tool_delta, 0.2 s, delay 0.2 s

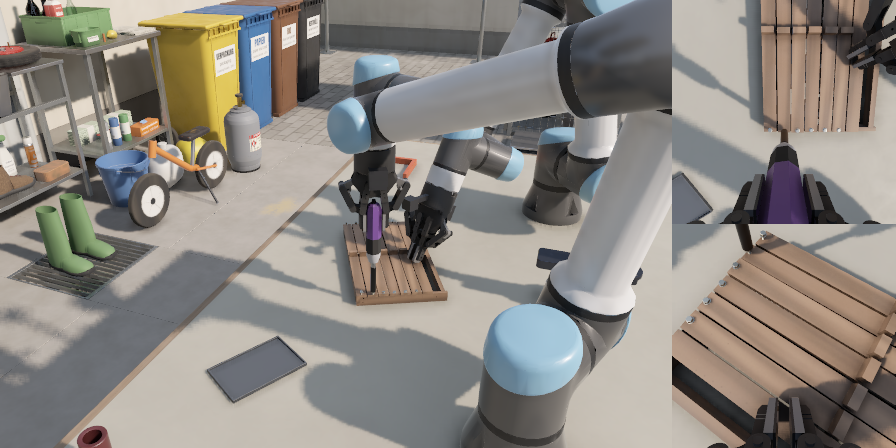R 169 641 1080, -35 90 -27, -61 0 79, 9. L 63 495 954, 0 100 0, 100 0 8, 29. Camera 1454, -1 47 88, 100 2 0

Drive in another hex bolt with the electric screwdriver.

R496499507500499500501 L500500500500500500490
